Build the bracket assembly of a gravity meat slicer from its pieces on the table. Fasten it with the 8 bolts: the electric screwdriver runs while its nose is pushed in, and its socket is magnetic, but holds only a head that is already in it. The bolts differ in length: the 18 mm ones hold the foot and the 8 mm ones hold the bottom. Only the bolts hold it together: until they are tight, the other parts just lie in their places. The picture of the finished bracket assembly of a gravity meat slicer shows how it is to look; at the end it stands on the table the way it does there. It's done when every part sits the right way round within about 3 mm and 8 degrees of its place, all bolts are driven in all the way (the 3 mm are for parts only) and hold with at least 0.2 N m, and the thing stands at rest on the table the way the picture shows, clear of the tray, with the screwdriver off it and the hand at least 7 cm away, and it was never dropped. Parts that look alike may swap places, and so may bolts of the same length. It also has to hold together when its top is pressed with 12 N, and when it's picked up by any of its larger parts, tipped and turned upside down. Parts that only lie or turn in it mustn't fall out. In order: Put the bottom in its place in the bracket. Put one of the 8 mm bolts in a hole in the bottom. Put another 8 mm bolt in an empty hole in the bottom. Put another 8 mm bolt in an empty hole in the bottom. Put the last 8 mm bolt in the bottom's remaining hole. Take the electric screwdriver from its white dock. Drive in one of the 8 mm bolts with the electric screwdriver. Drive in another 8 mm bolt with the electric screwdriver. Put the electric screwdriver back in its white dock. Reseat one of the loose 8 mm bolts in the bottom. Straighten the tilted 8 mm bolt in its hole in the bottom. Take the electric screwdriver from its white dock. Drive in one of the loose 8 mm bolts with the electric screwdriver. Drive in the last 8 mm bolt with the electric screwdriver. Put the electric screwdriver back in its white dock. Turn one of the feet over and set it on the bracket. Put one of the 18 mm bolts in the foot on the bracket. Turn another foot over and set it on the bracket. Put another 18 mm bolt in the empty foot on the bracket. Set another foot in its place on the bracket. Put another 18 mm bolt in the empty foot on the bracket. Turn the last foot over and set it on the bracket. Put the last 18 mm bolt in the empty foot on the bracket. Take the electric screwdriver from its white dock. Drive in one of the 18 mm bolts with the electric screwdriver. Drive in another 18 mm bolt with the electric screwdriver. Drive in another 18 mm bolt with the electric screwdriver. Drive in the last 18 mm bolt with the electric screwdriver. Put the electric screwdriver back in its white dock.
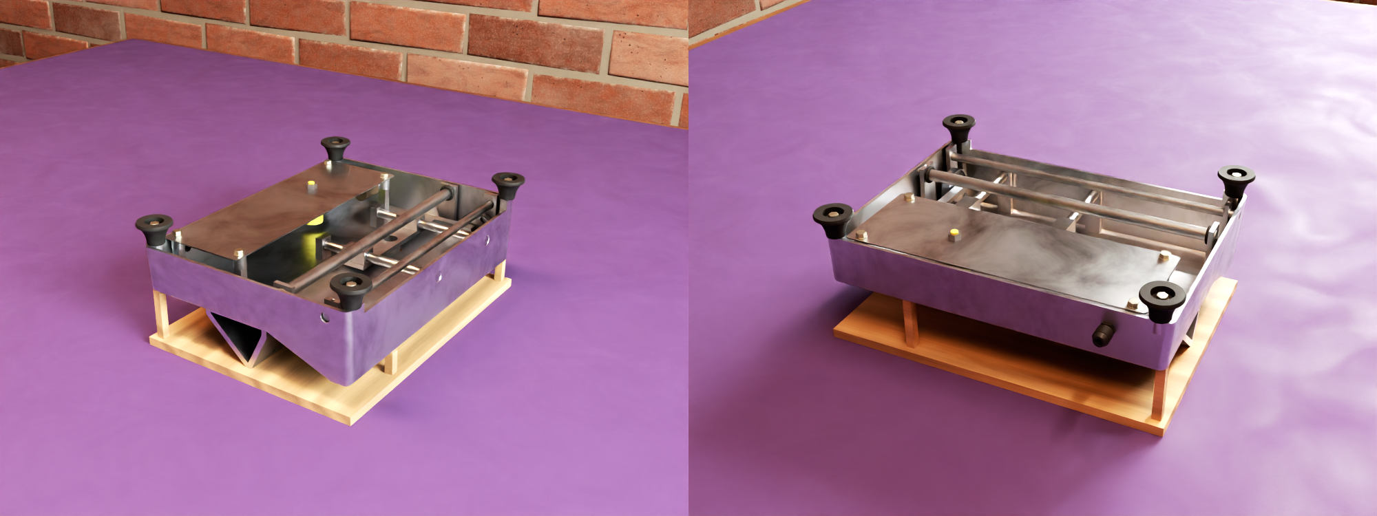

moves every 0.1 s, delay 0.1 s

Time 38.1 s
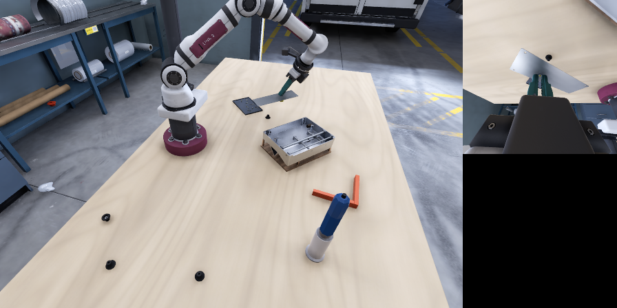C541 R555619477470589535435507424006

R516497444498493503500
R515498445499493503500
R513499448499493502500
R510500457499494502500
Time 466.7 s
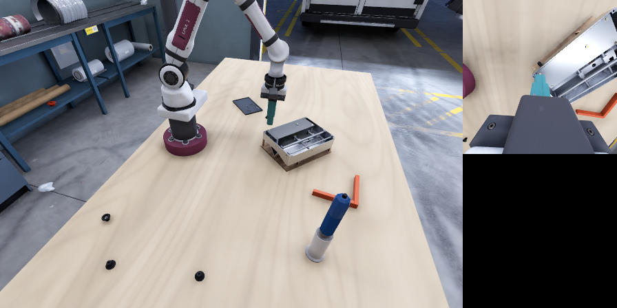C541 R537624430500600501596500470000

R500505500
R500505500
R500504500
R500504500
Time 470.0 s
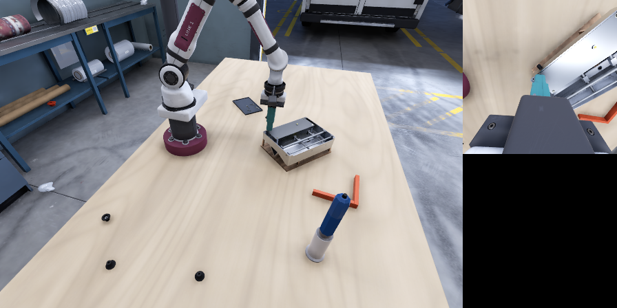C541 R537630430500600501596500470000

hold
hold
R500501501
R499501501
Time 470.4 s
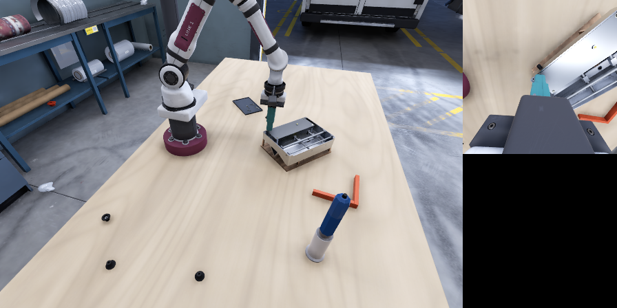C541 R537630430500600501595500470000

R499501501
R499501501
hold
hold
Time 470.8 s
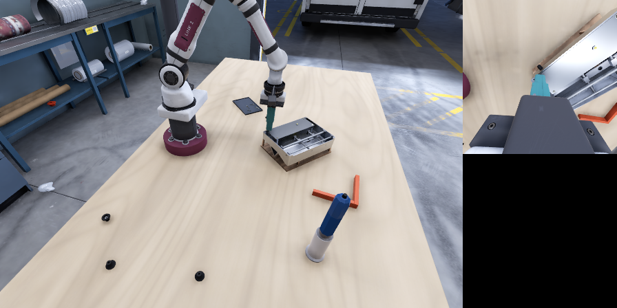C541 R536630431500600501595500470000

R500501501
hold
hold
hold
hold
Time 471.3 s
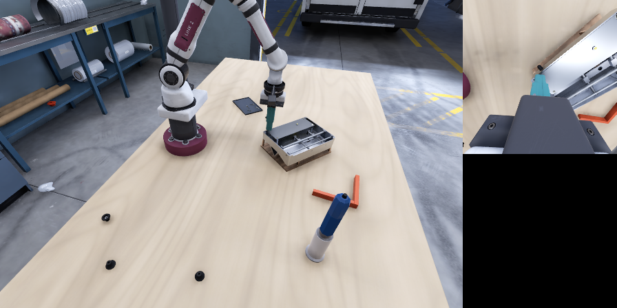C541 R536630431500600501595500470000

hold
hold
hold
hold
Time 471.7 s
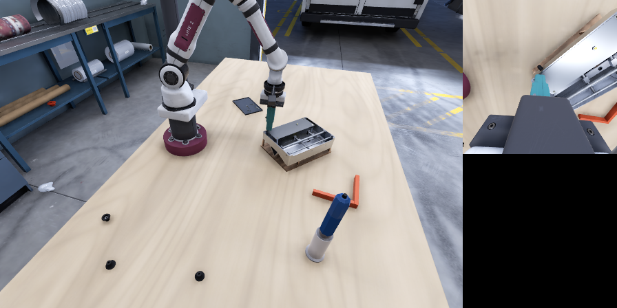C541 R536630431500600501595500470000

hold
hold
hold
hold
hold
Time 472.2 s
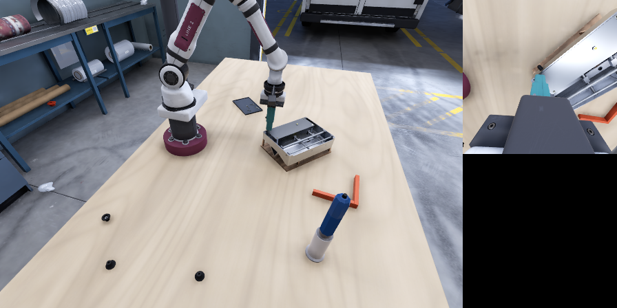C541 R536630431500600501595500470000

hold
hold
hold
hold
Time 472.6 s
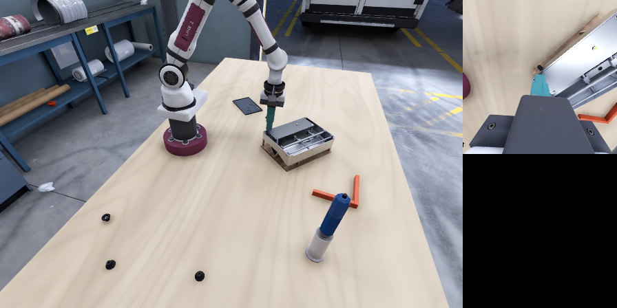C541 R536630431500600501595500470000

hold
hold
hold
hold
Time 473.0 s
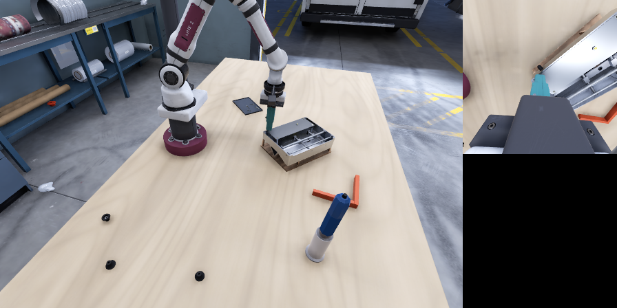C541 R536630431500600501595500470000

hold
hold
hold
hold
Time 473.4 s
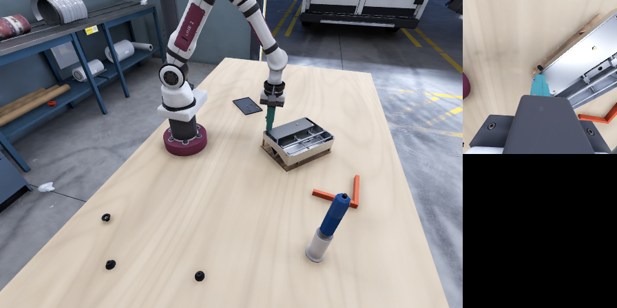C541 R536630431500600501595500470000

hold
hold
hold
hold
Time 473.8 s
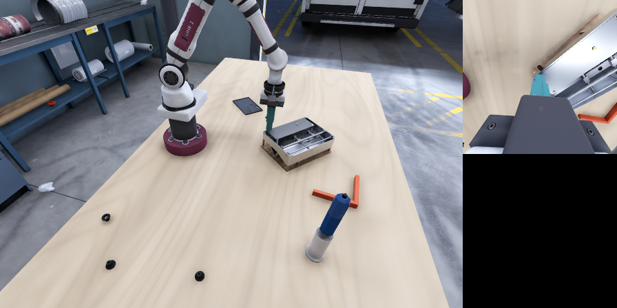C541 R536630431500600501595500470000

hold
hold
hold
hold
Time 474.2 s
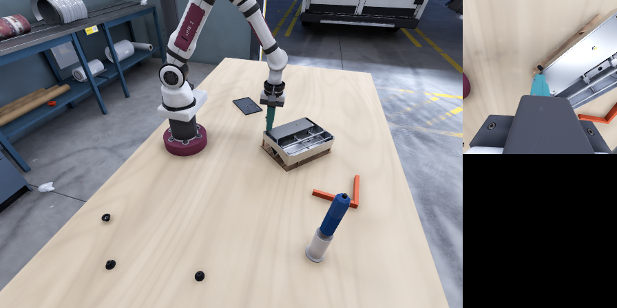C541 R536630431500600501595500470000

hold
hold
hold
hold
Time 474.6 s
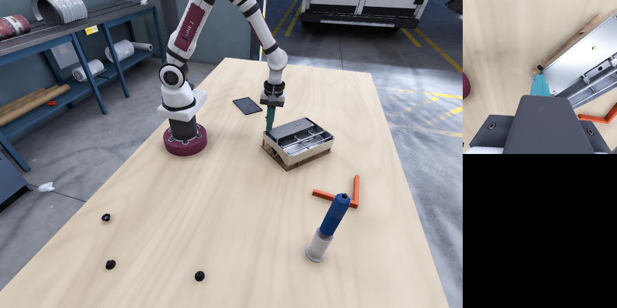C541 R536630431500600501595500470000

hold
hold
hold
hold
hold
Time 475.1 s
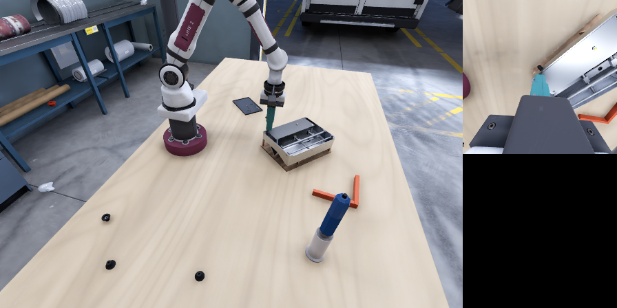C541 R536630431500600501595500470000

hold
hold
hold
hold
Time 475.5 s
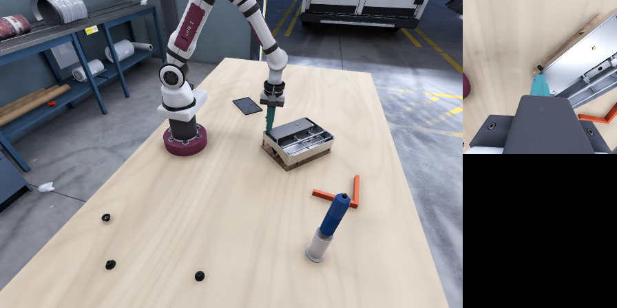C541 R536630431500600501595500470000

hold
R500500500
hold
R500499500
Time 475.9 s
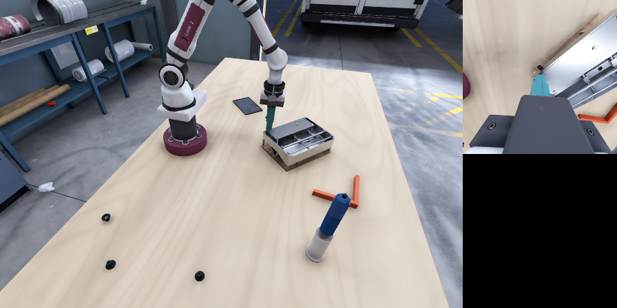C541 R536630431500600501595500470000

hold
hold
hold
R500499501
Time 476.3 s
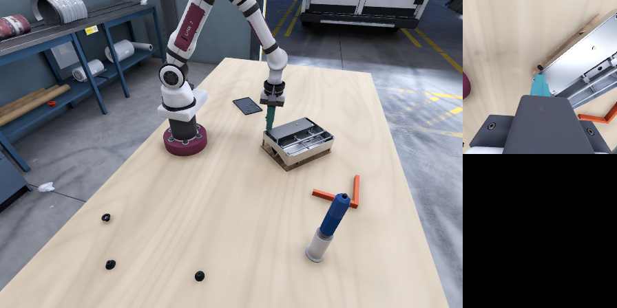C541 R536630431500600501596500470000

hold
R500497500
R500495500
R500491500
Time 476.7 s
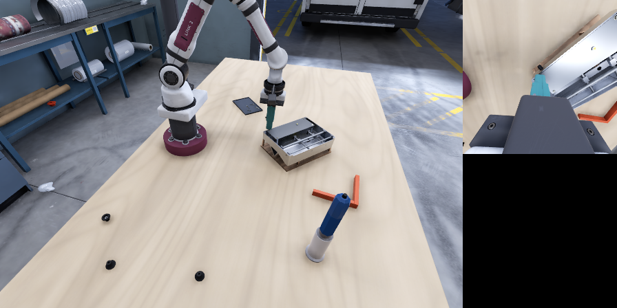C541 R536629431500600501595500470000

R500488500
R500488500
R500490500
R500494500
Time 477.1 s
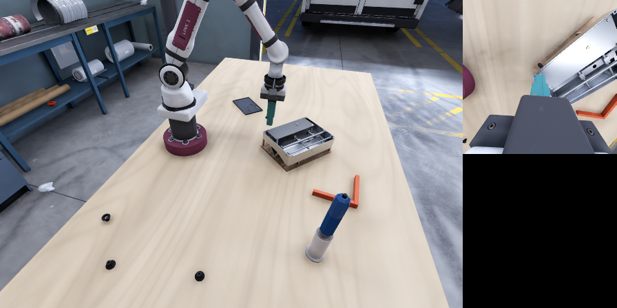C541 R536625431500600501595500470000

R500496500
hold
hold
hold
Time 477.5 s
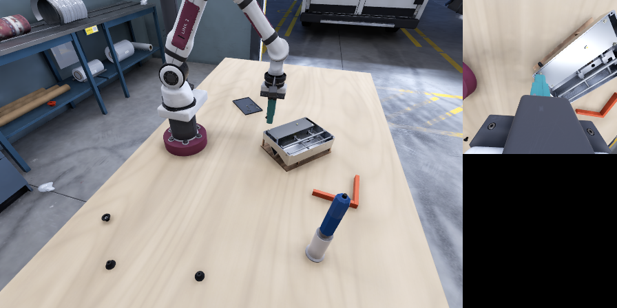C541 R536623431500600501595500470000

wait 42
R501498500
R501491500500499500500
R504488500500496500500
R511493501500492500500
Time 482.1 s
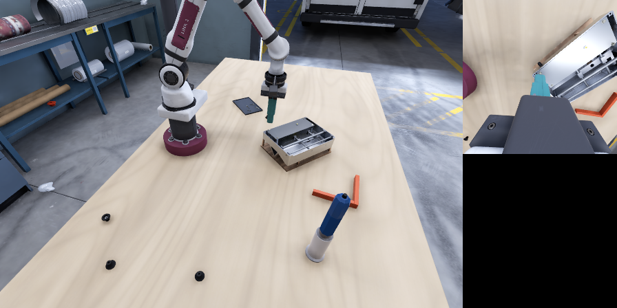C541 R537622431500600501596500471000

R518499503500488500500
R525502504500484500500
R529502505500481500500
R530502506500480499500
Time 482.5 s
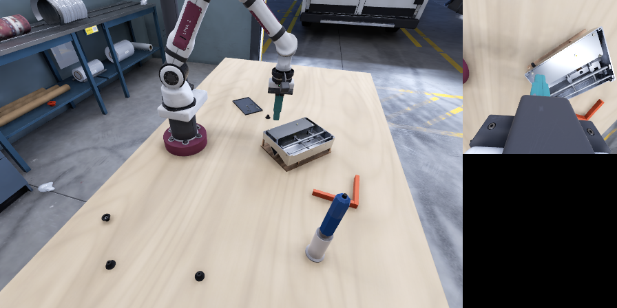C541 R544620432499600501599501487000

R530502506500480499500
R530501506500479499500
R530501506500480499500
R530501506501480499500
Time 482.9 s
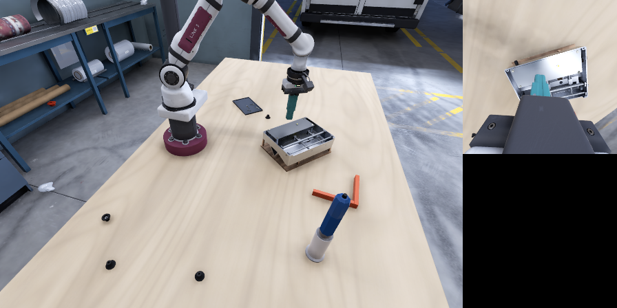C541 R556621434499600500599501516000

R530501506501480499500
R530502506500480499500
R529502506500481499500
R526501505500482499500
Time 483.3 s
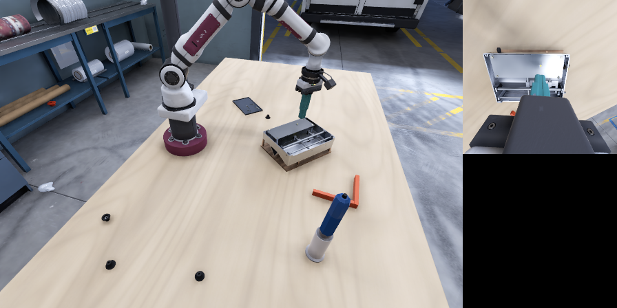C541 R568621436499600500590501544000

R521501504500485499500
R516500502500489499500
R511500501501492499500
R507500500501495499500
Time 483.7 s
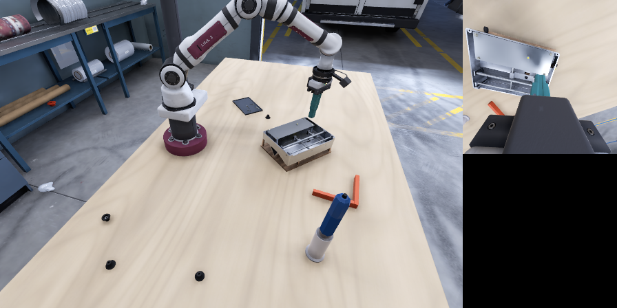C541 R578622438499600500577501563000

R505501500500497499500
R503502500500498500500
R502502501500498500500
R501502500
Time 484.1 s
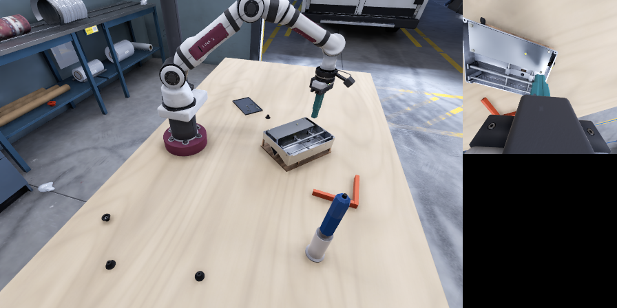C541 R580622438499600500574501567000

R501502500
R501502500
R501502500
R500502499
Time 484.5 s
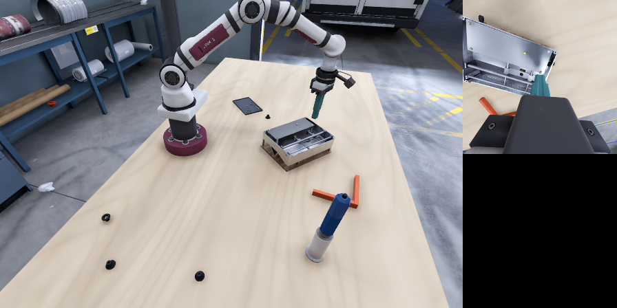C541 R580623438499600500574501568000

hold
hold
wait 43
R500501500
R500502500
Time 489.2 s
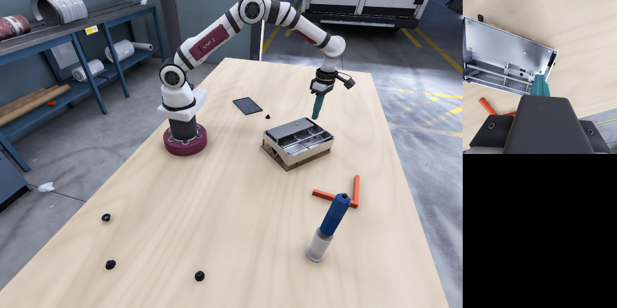C541 R580624438499600500574501568000

R500503500
R500504501
R500504501
R500504500
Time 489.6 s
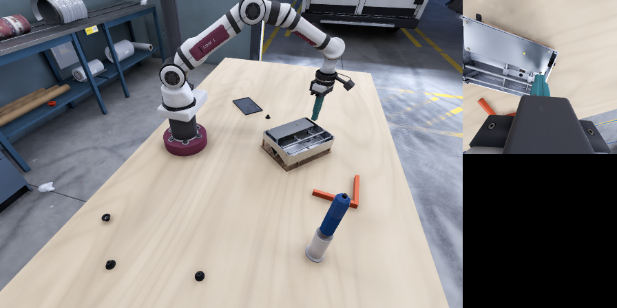C541 R580625438499600500574501568000

R500504500
R500504500
R500504500
R500504500
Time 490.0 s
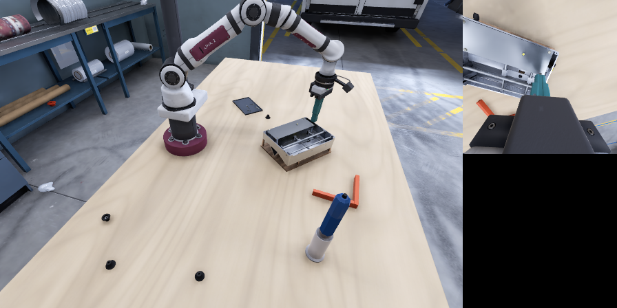C541 R580627438499600500574501568000

R500505500
R500505500
R500505500
R500505500
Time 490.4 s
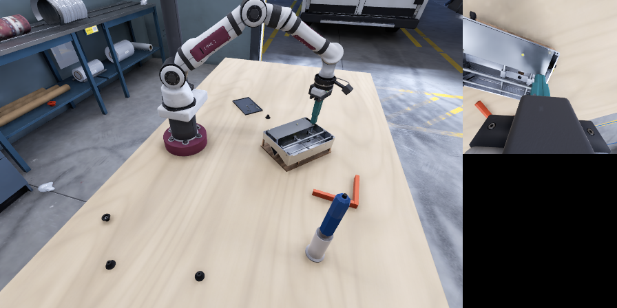C541 R580629438499600500574501568000

hold
hold
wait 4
R500501500
R500502500
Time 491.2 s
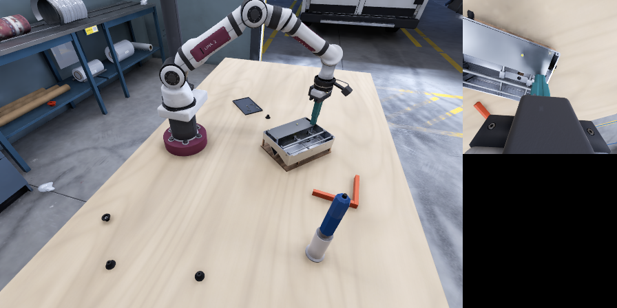C541 R580630438499600500574501568000

R500502500
hold
R500501500
hold
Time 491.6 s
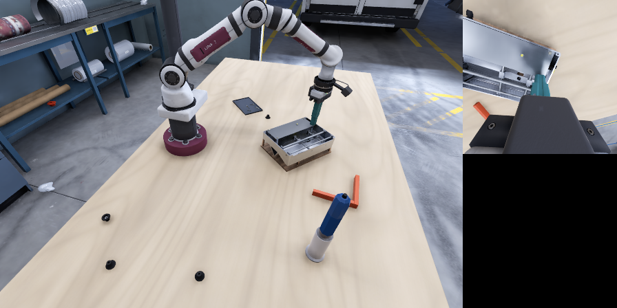C541 R580630438499600500574501568000

hold
hold
hold
hold
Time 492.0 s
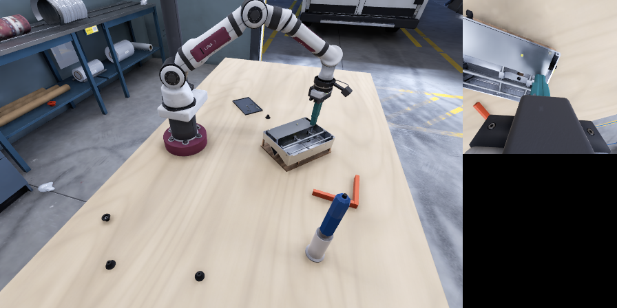C541 R580630438499600500574501568000

hold
hold
hold
hold
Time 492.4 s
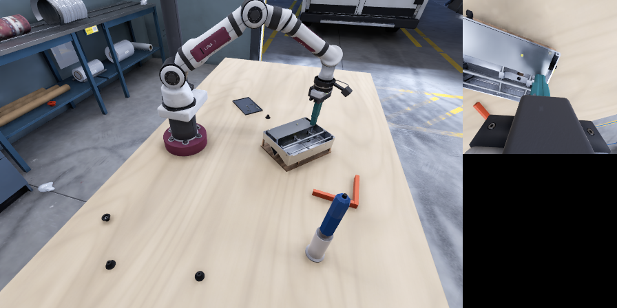C541 R580630438499600500574501568000

hold
hold
hold
hold
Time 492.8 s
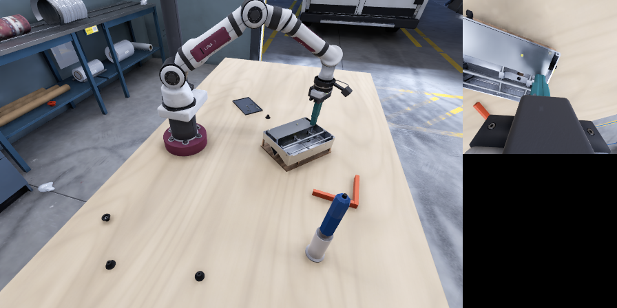C541 R580630438499600500574501568000

hold
hold
R500501501
hold
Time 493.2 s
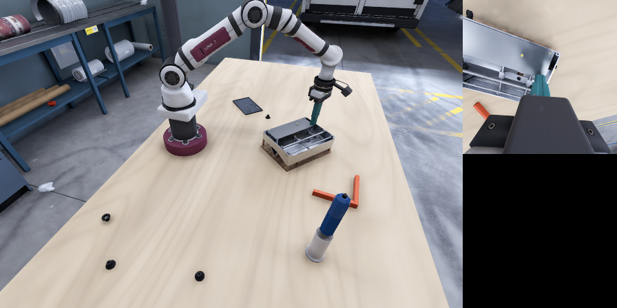C541 R580630438499600500574501568000

R500501502
hold
R500501501
R500501501
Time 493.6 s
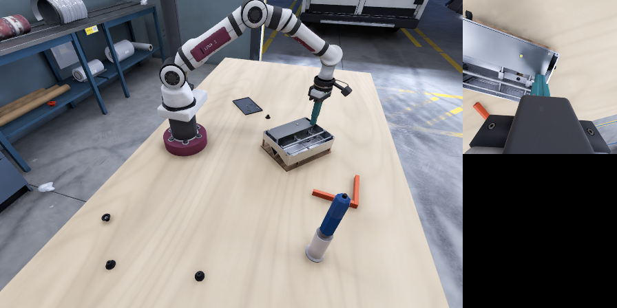C541 R580630439499600500574501568000

hold
hold
hold
hold
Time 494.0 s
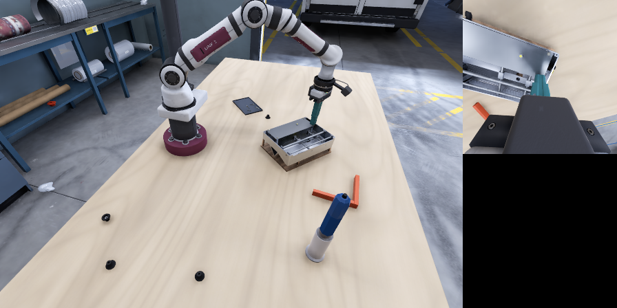C541 R580630439499600500574501568000

hold
hold
hold
hold
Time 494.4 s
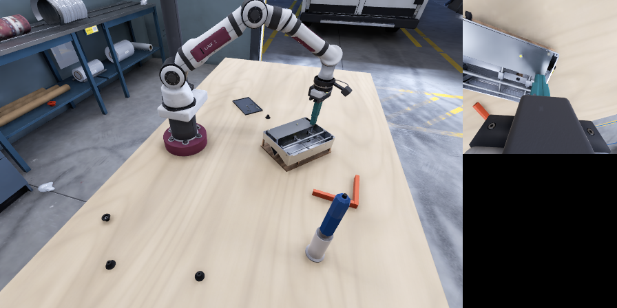C541 R580630439499600500574501568000

hold
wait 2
R501501500
hold
hold
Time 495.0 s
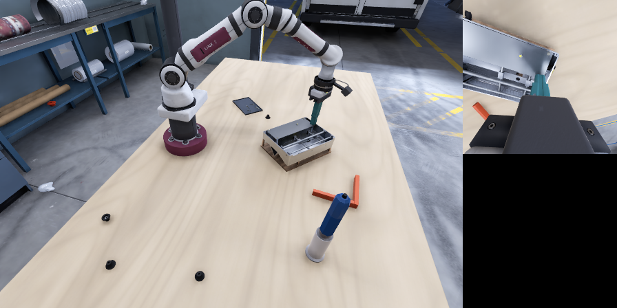C541 R580630439499600500574501568000

hold
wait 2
R500500500
hold
hold
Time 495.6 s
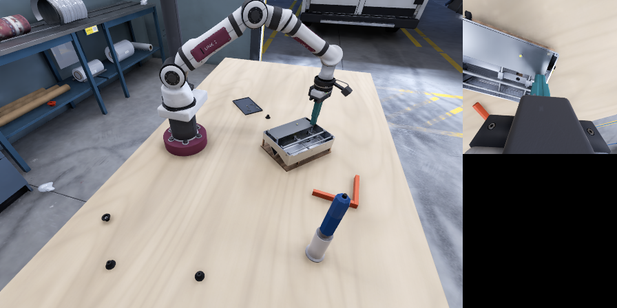C541 R580630439499600500574501568000

hold
hold
hold
hold
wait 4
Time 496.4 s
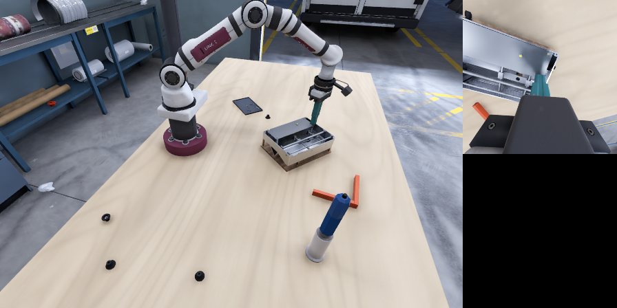C541 R580630439499600500574501568000

hold
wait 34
R500501501
hold
hold
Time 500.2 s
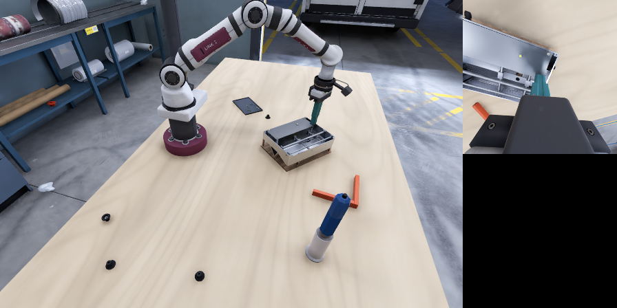C541 R580630439499600500574501568000

R500501500
hold
hold
hold
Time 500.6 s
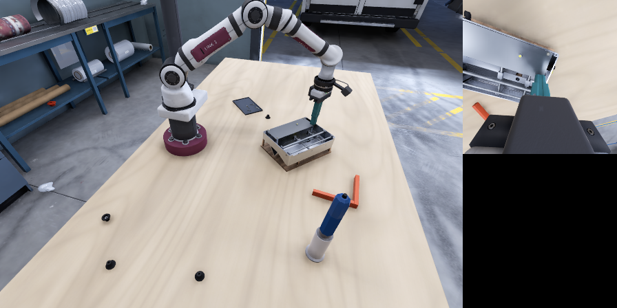C541 R580630439499600500574501568000

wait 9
R499501500
hold
hold
hold
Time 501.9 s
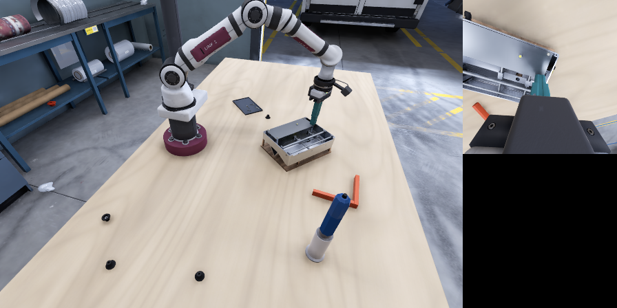C541 R580630439499600500574500568000

R500502500
hold
hold
hold
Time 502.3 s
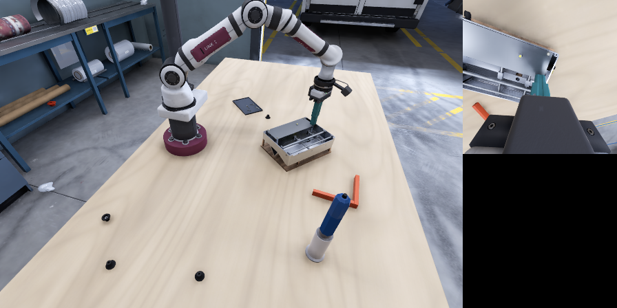C541 R580630439499600500574501568000

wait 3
R499501500
hold
R499501499
hold
hold
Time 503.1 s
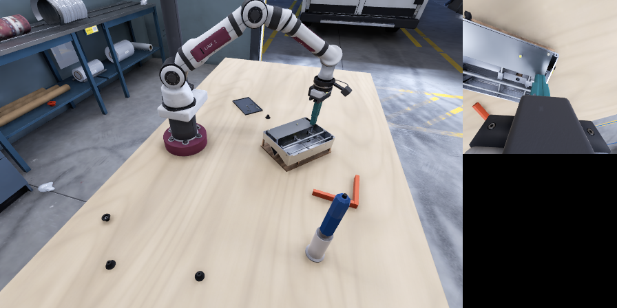C541 R580630439499600500574500568000

hold
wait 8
R500502499
hold
R500501499
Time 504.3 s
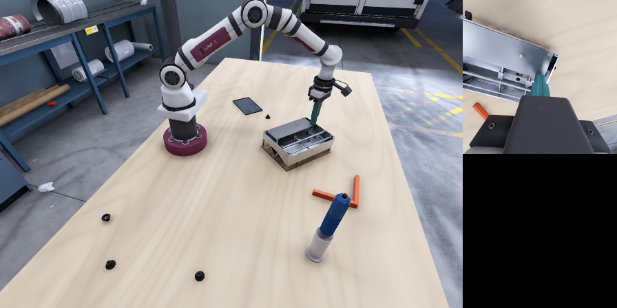C541 R580630439499600500574500568000

hold
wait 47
R500501500
R500501501
hold
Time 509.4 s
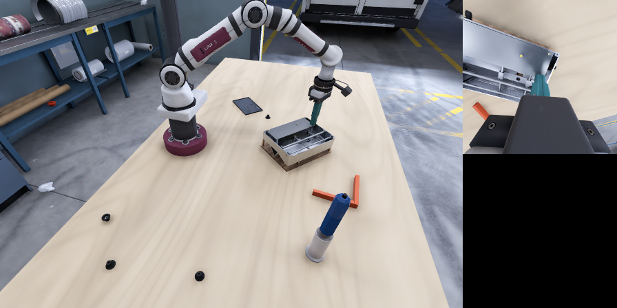C541 R580630439499600500574500568000

R500501501
R500501501
hold
hold
